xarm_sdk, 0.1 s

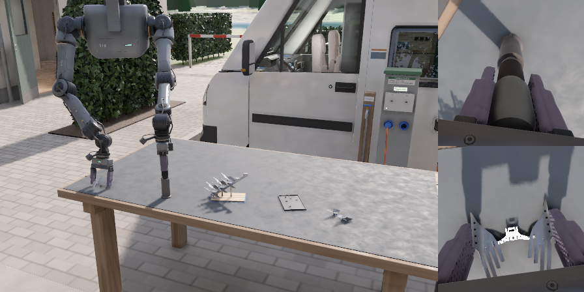R 438 -83 20, 24 -11 -96, -42 -91 0, 83. L 598 240 152, 0 1 -100, -100 1 0, 37. Base. Camera 2363 333 820, -95 9 -31, 9 100 -1
right.set_servo_cartesian([438.0, -83.4, 20.4, 180.0, -15.5, -24.8])
right.set_gripper_position(753)
left.set_servo_cartesian([597.6, 240.1, 152.4, 179.7, 0.3, -90.7])
left.set_gripper_position(338)
base.move(0.0, 0.0, 0.0)

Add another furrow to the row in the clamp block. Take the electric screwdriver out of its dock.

right.set_servo_cartesian([438.0, -83.5, 29.2, 180.0, -15.5, -24.8])
right.set_gripper_position(666)
left.set_servo_cartesian([597.9, 239.8, 163.6, 179.7, 0.3, -90.7])
left.set_gripper_position(0)
base.move(0.2, 0.1, 0.0)
